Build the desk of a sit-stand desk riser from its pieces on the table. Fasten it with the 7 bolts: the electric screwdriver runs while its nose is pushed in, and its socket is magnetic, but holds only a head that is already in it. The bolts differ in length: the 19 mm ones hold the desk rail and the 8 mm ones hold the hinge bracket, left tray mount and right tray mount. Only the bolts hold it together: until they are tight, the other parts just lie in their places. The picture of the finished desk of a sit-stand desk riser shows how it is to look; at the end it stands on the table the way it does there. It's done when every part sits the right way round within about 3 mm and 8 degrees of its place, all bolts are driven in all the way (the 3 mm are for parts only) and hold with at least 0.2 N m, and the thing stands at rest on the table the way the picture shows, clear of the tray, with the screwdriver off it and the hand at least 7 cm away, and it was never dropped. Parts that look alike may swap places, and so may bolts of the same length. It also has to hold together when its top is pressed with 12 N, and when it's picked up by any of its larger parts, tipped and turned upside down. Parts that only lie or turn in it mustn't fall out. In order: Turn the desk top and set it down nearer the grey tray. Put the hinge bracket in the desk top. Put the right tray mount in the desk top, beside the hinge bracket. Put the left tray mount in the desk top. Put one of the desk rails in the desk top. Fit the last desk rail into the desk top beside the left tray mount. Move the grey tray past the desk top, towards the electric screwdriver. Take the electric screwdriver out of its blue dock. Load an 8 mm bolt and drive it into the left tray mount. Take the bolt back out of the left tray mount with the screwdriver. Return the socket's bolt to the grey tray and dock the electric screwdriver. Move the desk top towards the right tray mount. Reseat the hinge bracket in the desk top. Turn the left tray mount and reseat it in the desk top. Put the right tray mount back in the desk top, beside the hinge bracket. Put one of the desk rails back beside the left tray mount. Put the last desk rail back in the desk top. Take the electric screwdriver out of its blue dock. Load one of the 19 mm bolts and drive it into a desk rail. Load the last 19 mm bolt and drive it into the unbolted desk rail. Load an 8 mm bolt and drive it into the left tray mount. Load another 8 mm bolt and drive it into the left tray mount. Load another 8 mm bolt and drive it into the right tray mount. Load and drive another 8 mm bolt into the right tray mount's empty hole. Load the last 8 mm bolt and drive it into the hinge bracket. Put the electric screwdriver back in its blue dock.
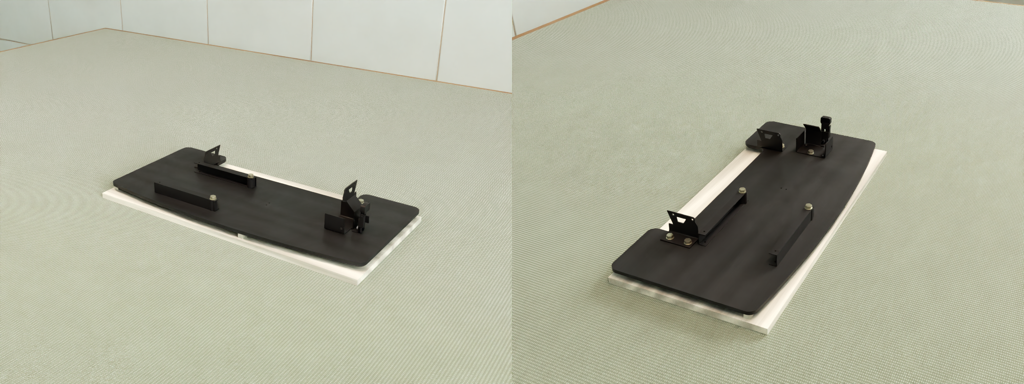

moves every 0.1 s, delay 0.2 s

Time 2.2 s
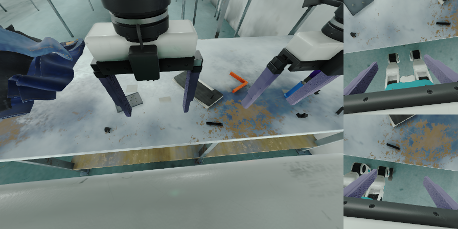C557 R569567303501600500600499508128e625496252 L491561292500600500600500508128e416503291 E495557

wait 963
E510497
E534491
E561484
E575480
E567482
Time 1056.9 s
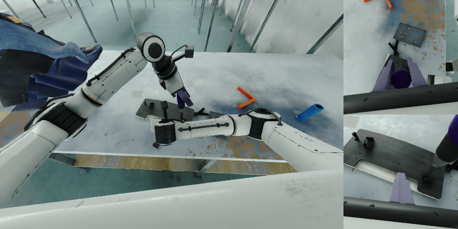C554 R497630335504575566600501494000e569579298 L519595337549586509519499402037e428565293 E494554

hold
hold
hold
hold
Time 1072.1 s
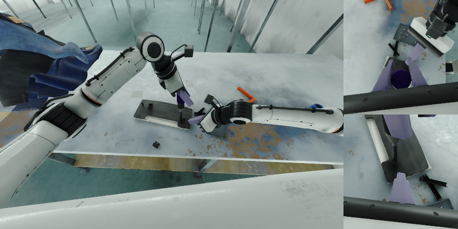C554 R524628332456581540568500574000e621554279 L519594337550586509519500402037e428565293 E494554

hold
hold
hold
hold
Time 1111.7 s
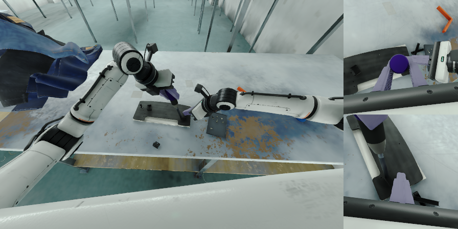C554 R518627346458581540568500573000e612555288 L502595344544584533589465471037e421578284 E494554

hold
hold
hold
hold
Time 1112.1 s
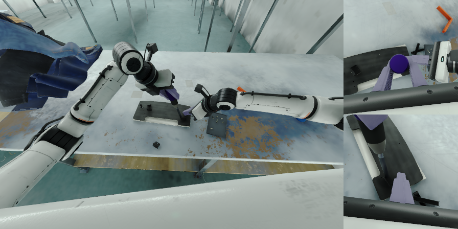C554 R518627346458581540568500573000e612555288 L502595344544584533589465471037e421578284 E494554

hold
hold
hold
L500502501
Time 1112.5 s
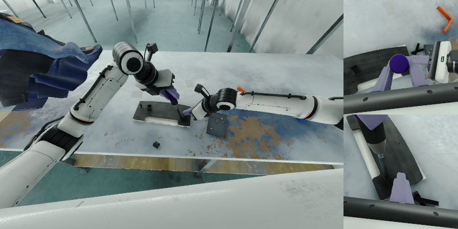C554 R518627346458581540568500573000e612555288 L502595344544584533589465471037e421578284 E494554

hold
hold
hold
hold
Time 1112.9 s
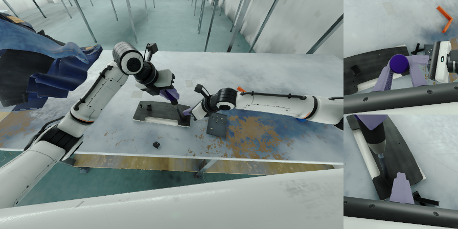C554 R518627346458581540568500573000e612555288 L502595344544584533589465471037e421578284 E494554

hold
hold
hold
hold
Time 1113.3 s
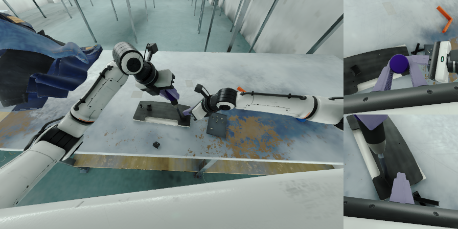C554 R518627346458581540568500573000e612555288 L502595344544584533589465471037e421578284 E494554

hold
hold
hold
hold
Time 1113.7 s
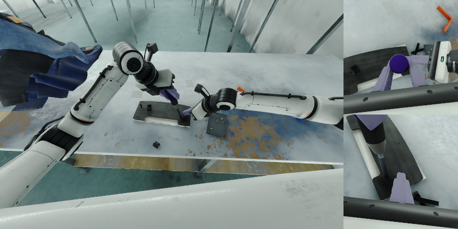C554 R518627346458581540568500573000e612555288 L502595344544584533589465471037e421578284 E494554

hold
hold
hold
hold
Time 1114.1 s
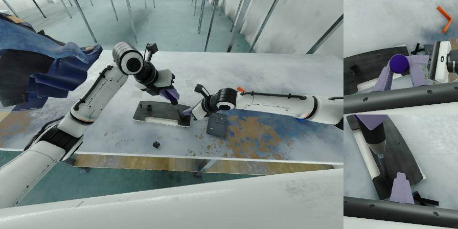C554 R518627346458581540568500573000e612555288 L502595344544584533589465471037e421578284 E494554

hold
hold
hold
hold
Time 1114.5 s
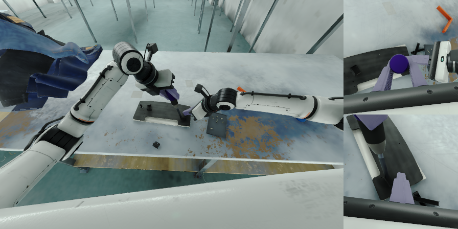C554 R518627346458581540568500573000e612555288 L502595344544584533589465471037e421578284 E494554

hold
hold
hold
hold
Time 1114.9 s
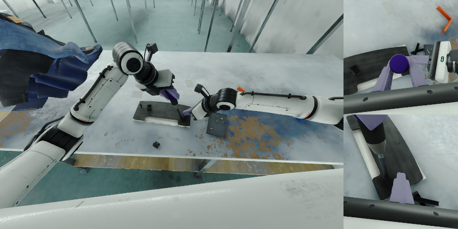C554 R518627346458581540568500573000e612555288 L502595344544584533589465471037e421578284 E494554

hold
hold
hold
hold
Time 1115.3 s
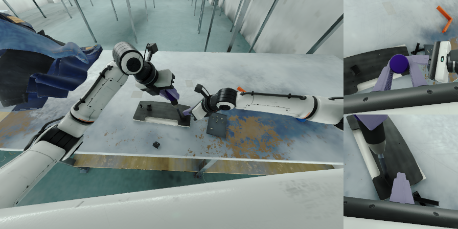C554 R518627346458581540568500573000e612555288 L502595344544584533589465471037e421578284 E494554

hold
hold
hold
hold
hold
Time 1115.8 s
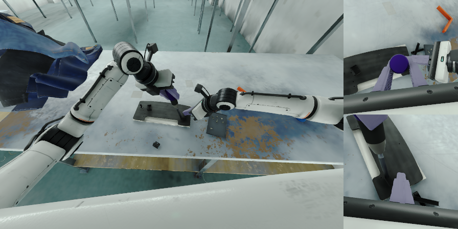C554 R518627346458581540568500573000e612555288 L502595344544584533589465471037e421578284 E494554

hold
hold
hold
hold
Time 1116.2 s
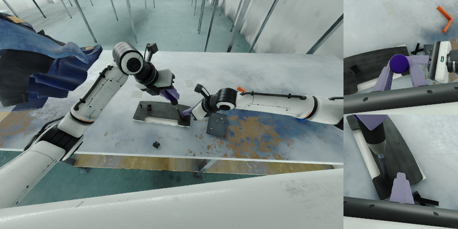C554 R518627346458581540568500573000e612555288 L502595344544584533589465471037e421578284 E494554

hold
hold
hold
hold
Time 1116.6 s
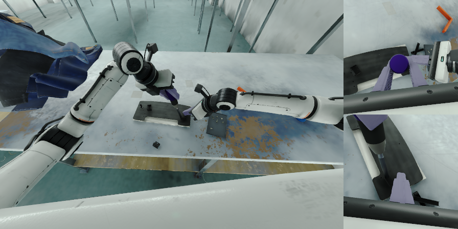C554 R518627346458581540568500573000e612555288 L502595344544584533589465471037e421578284 E494554

hold
hold
hold
hold
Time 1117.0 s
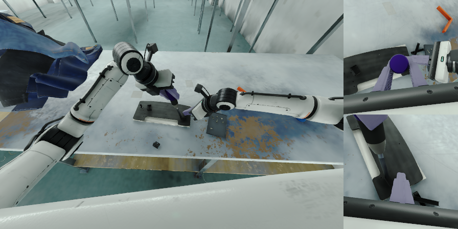C554 R518627346458581540568500573000e612555288 L502595344544584533589465471037e421578284 E494554

hold
hold
hold
hold
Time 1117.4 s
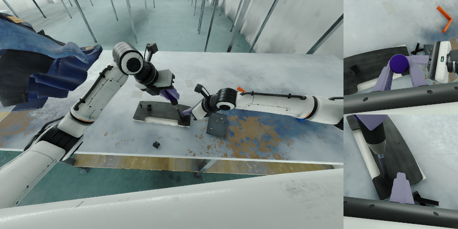C554 R518627346458581540568500573000e612555288 L502595344544584533589465471037e421578284 E494554

hold
hold
hold
hold
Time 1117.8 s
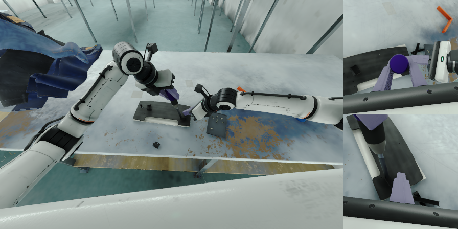C554 R518627346458581540568500573000e612555288 L502595344544584533589465471037e421578284 E494554

hold
hold
hold
hold
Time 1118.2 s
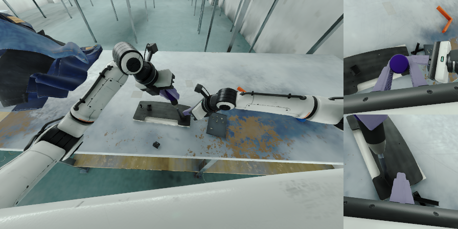C554 R518627346458581540568500573000e612555288 L502595344544584533589465471037e421578284 E494554

hold
hold
hold
hold
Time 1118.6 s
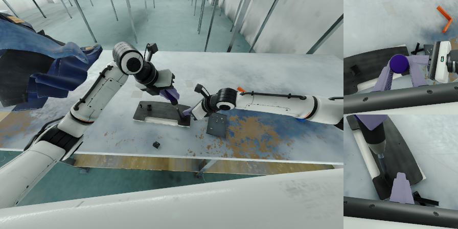C554 R518627346458581540568500573000e612555288 L502595344544584533589465471037e421578284 E494554

hold
hold
L499501502
L499500502e498496502
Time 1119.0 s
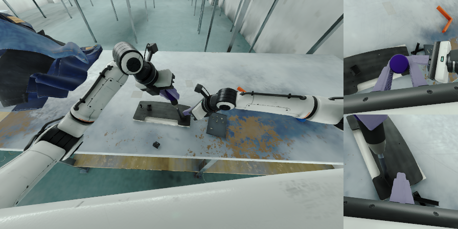C554 R518627346458581540568500573000e612555288 L502595344544584533589465471037e421578284 E494554

L499499502
L499498501
L500498501
L500497501
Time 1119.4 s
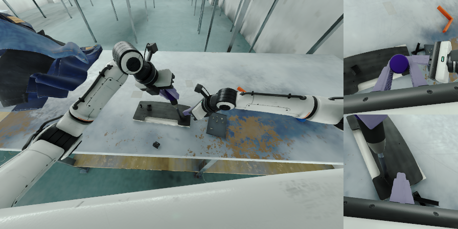C554 R518627346458581540568500573000e612555288 L502595344543584533589466471037e420577285 E494554

L499496501
L499495502
L499496502
L499496501
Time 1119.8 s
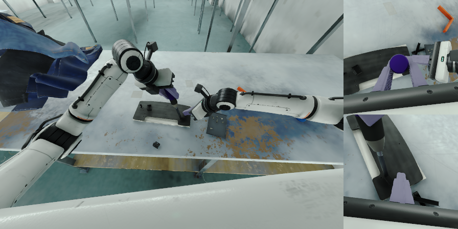C554 R518627346458581540568500573000e612555288 L501595344543584533589466471037e420577285 E494554

L499496501
L499497502
hold
L500499501
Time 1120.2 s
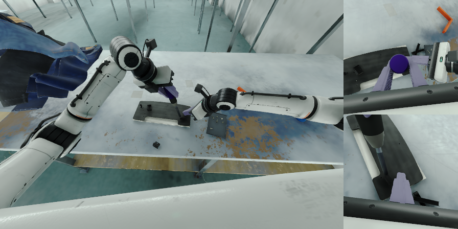C554 R518627346458581540568500573000e612555288 L501593344543584533589466470037e420576286 E494554

hold
hold
hold
hold
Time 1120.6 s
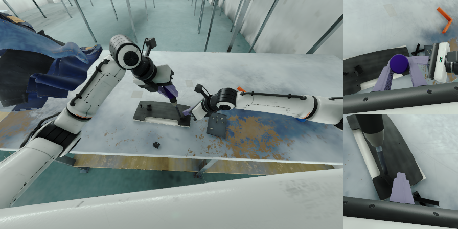C554 R518627346458581540568500573000e612555288 L501592345543584533589466471037e420576286 E494554

hold
hold
hold
hold
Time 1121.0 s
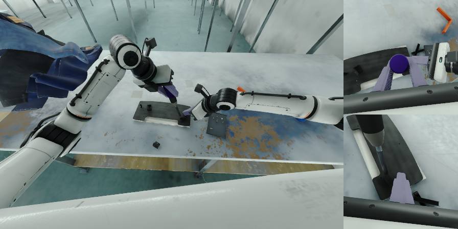C554 R518627346458581540568500573000e612555288 L501592344543584533589466470037e420576286 E494554

hold
hold
hold
hold
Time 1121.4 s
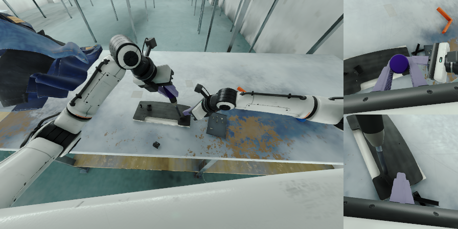C554 R518627346458581540568500573000e612555288 L501592344543584533589466470037e420576286 E494554

hold
hold
hold
hold
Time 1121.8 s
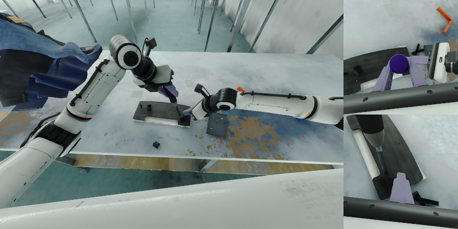C554 R518627346458581540568500573000e612555288 L501592344543584533589466470037e420576286 E494554

hold
hold
hold
hold
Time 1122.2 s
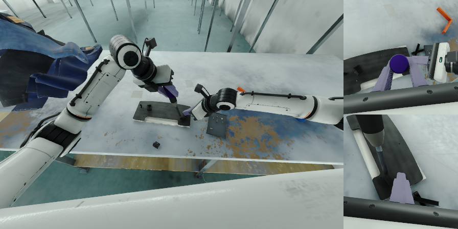C554 R518627346458581540568500573000e612555288 L501592344543584533589466470037e420576286 E494554

hold
hold
hold
hold
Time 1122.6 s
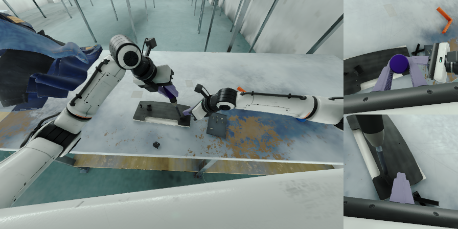C554 R518627346458581540568500573000e612555288 L501592344543584533589466471037e420576286 E494554

hold
hold
hold
hold
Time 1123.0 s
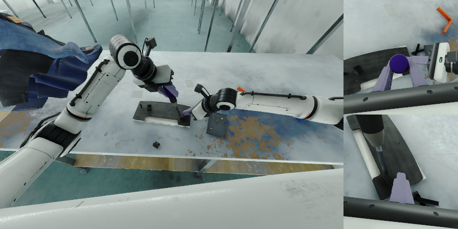C554 R518627346458581540568500573000e612555288 L501592345543584533589466471037e420576286 E494554

hold
hold
hold
hold
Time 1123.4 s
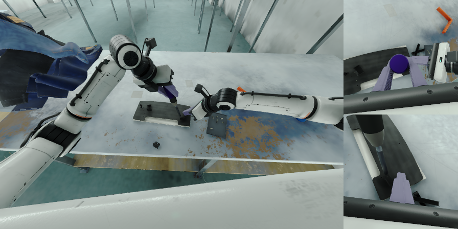C554 R518627346458581540568500573000e612555288 L501592344543584533589466471037e420576286 E494554

hold
hold
hold
hold
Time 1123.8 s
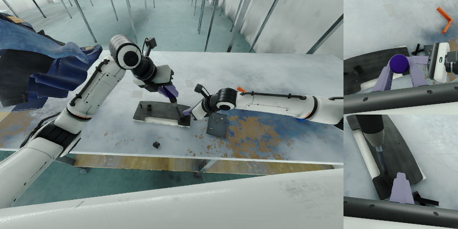C554 R518627346458581540568500573000e612555288 L501592344543584533589466471037e420576286 E494554

hold
hold
hold
hold
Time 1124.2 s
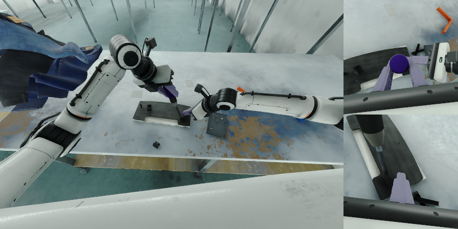C554 R518627346458581540568500573000e612555288 L501592344543584533589466470037e420576286 E494554

hold
hold
hold
hold
